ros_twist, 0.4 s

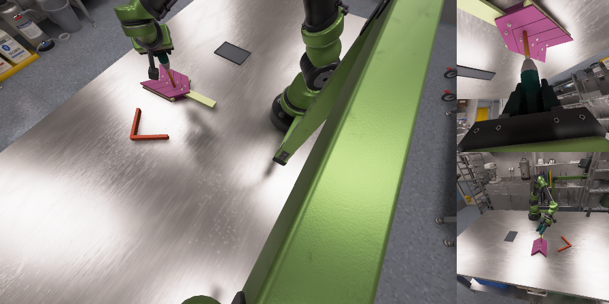R 464 124 930, 48 -48 -74, 71 71 0, 35. Camera 11 450 1282, 21 -34 -92, -85 -52 0

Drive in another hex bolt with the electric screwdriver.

twist: {linear: {x: 0.009, y: -0.007, z: 0.013}, angular: {x: 0.05, y: 0.05, z: 0.00}}
gripper: {position: 0.001}
